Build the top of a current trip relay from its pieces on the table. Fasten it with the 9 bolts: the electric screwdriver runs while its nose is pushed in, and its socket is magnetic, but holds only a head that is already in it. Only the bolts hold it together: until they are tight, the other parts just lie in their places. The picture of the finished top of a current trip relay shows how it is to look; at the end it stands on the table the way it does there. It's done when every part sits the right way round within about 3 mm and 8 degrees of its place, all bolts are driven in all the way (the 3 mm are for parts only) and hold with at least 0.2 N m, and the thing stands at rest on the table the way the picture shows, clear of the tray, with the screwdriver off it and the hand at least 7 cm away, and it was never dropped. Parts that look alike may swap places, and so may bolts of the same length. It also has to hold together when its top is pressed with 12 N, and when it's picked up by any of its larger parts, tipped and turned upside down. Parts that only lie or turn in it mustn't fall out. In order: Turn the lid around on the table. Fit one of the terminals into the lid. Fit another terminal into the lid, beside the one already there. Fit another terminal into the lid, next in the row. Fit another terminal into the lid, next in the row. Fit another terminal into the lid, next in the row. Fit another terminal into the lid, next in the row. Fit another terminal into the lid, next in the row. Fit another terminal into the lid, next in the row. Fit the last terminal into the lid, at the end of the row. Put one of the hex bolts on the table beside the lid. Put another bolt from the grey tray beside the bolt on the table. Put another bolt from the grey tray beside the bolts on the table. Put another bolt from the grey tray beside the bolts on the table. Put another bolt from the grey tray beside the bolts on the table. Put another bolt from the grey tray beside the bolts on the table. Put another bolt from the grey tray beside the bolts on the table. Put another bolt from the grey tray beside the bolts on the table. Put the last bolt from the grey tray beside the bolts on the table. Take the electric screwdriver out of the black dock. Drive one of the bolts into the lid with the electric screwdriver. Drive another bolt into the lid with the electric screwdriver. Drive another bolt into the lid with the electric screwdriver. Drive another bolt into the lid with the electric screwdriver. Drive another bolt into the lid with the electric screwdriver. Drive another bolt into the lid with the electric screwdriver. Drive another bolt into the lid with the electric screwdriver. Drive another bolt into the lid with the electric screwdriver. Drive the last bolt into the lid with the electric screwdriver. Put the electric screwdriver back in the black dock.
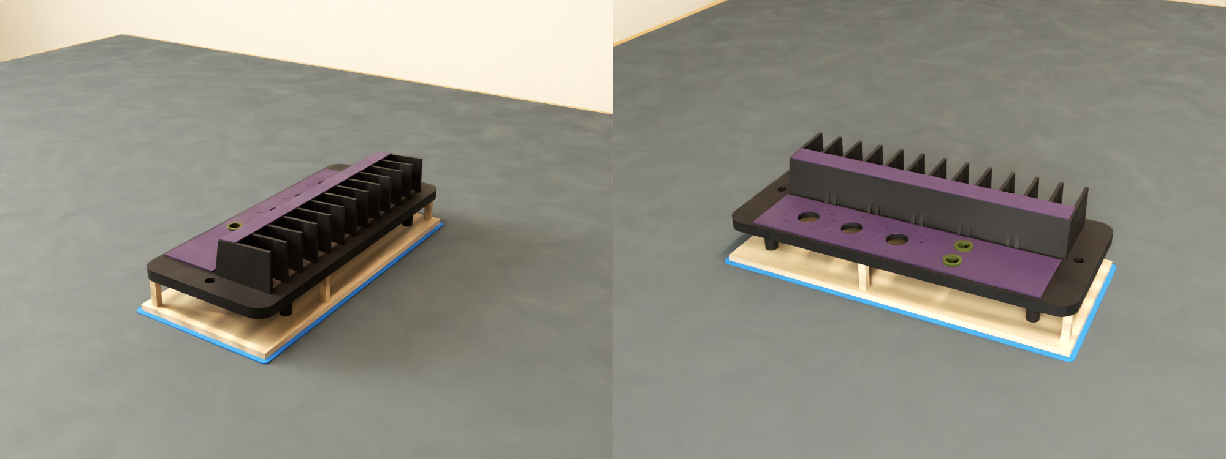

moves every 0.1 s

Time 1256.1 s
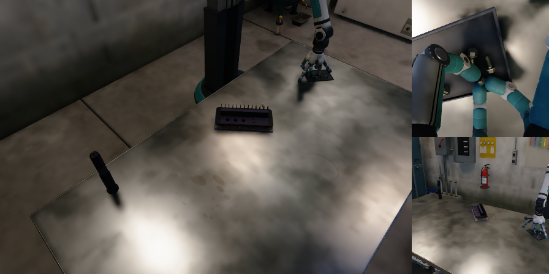C549 R649741577501600500460501592011t500486630i603467637m508511631r491511630l390465632e609598626

Rt500501500
Rr501499500
Ri495502504
Ri494502504r502499500
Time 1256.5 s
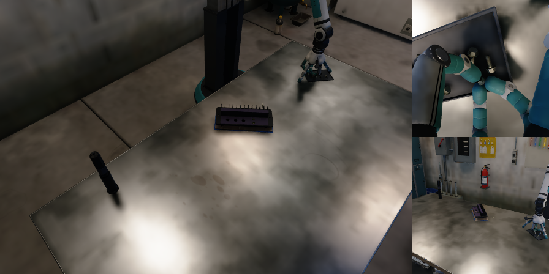C549 R649741577501600500460501592010t500487630i603467637m508511631r491510631l391465633e609598626

hold
hold
Ri493502504m498499499
Rt500501500
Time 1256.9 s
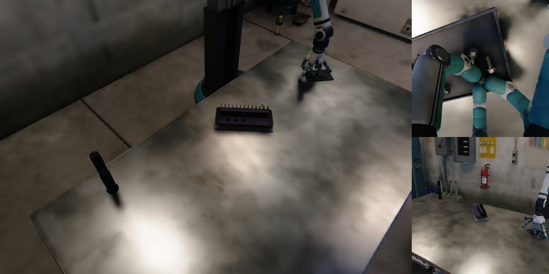C549 R649741577501600500460501592010t500487630i603467637m509510631r492510631l391465633e609598626

Ri494502504
hold
Ri495501503
Ri494502504
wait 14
R497502501
hold
R497501501
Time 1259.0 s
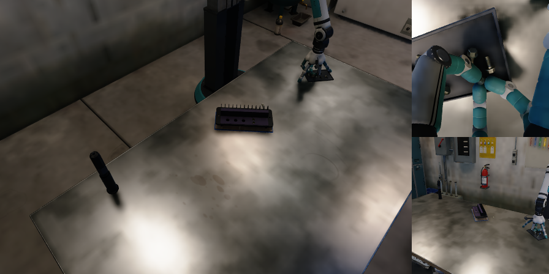C549 R649741576501600499460501591009t500488630i602467638m508510631r492510631l391465633e609598626

hold
R498501501i494502504
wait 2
R498500502i494502504
R498499502
R499497502i494502504
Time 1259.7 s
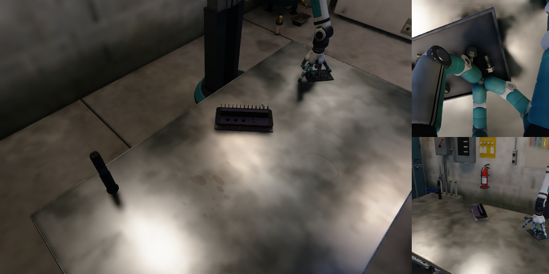C549 R649740576500600500460501591009t500488630i600468639m508510631r492510631l391465633e609597626

R499495501
R499493501
R499490501
R499490501
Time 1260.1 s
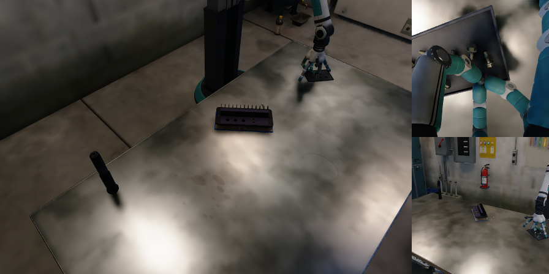C549 R649738577500600500460500592009t500488630i596469642m508510631r492510631l396466637e609595627

hold
R499497500
hold
hold
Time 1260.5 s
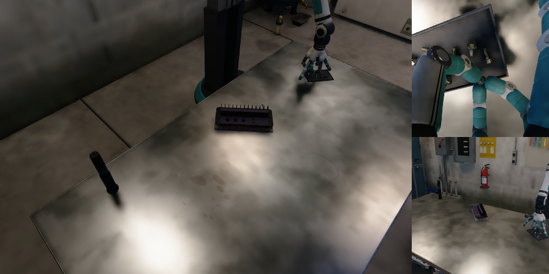C549 R648736577500600500460500592009t500488630i595469642m508510631r492510631l397467638e609594627

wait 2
R499498500
R499494499
R499490499
R499488501
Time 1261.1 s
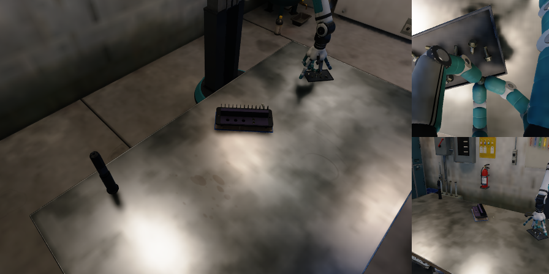C549 R648734576500600500460500592009t500488630i595469642m508510631r492510631l397467638e608593628

R499489502
R500492501
hold
hold
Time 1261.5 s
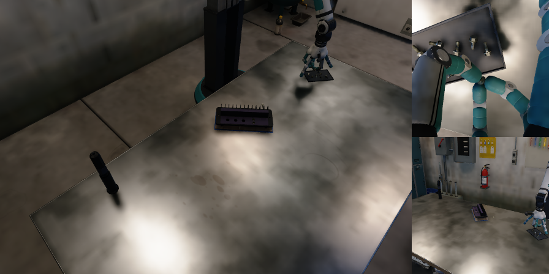C549 R649731577500600500460500592009t500488630i595469642m508510631r492510631l397467638e608591629

hold
hold
B500492500
B500477500
B500461500
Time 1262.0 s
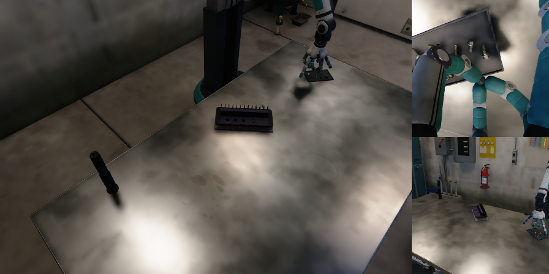C549 R648731576500600500460500592009t500488630i595469642m508510631r492510631l397467638e605591626

B500451500
B500447500
B500451500
B500462500
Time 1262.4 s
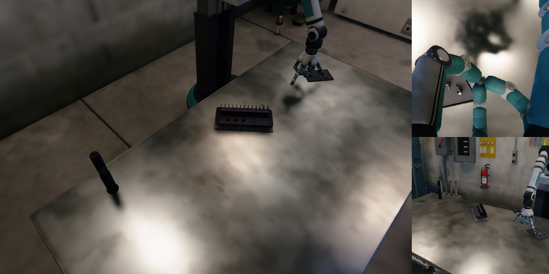C549 R633731560500600501460500592009t500488630i595469642m508510631r492510631l397467638e590591610

B500479500
hold
hold
hold
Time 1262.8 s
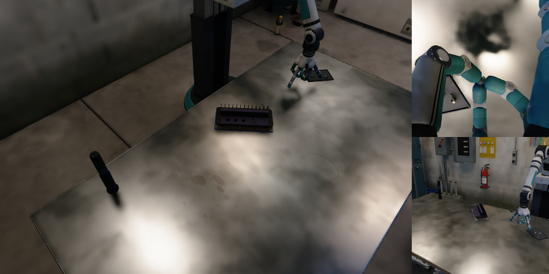C549 R628731555500600500460500592009t500488630i595469642m508510631r492510631l397467638e587591607

hold
hold
hold
hold
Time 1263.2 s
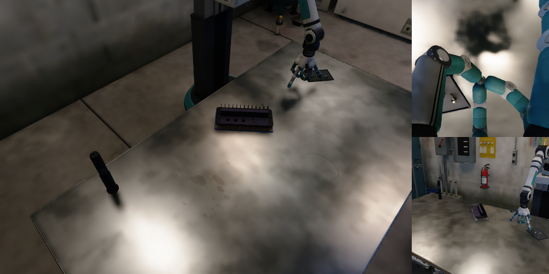C549 R628731555500600500460500592009t500488630i595469642m508510631r492510631l397467638e587591606

hold
hold
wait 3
R497499499500503500500
R494498497500508500500
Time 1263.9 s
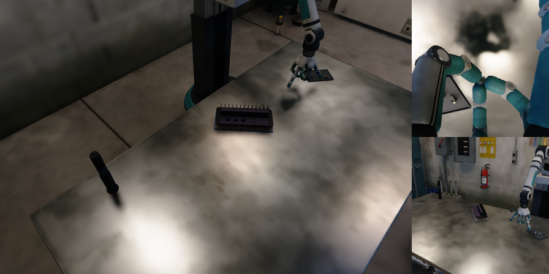C549 R627731554500600500463500593009t500488630i595469642m508510631r492510631l397467638e587591606

R489497493500516500500
R485497490500525500500
R481497487500532500500
R478496485500537500500
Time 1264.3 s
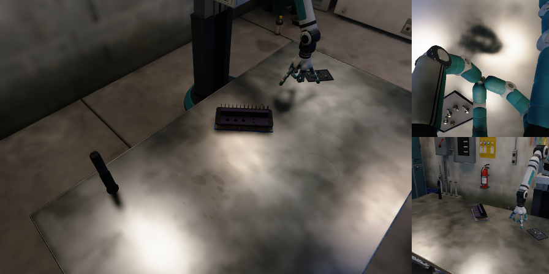C549 R622731550500600500494500600009t500488630i595469642m508510631r492510631l397467638e583590604

R476496484500539500500
R474495484500540500500
R474496484501540501500
R474496484501540501500
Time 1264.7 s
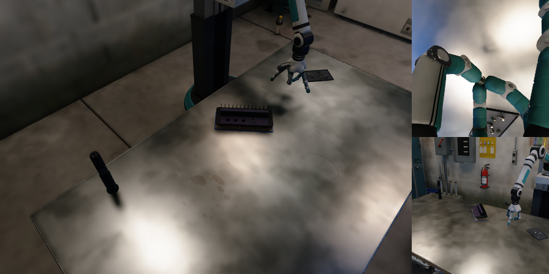C549 R610729542500600502557499582009t500488630i595469642m508510631r492510631l397467638e578590601

R474497484500540501500
R474496484500540501500
R476495484500540501500
R477495484500541501500
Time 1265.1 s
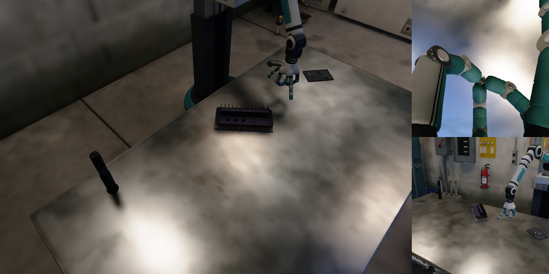C549 R600727535499600502593500536009t500488630i595469642m508510631r492510631l397467638e572590597

R476495485500541501500
R475495486500540501500
R475495485500540501500
R476495484500540501500
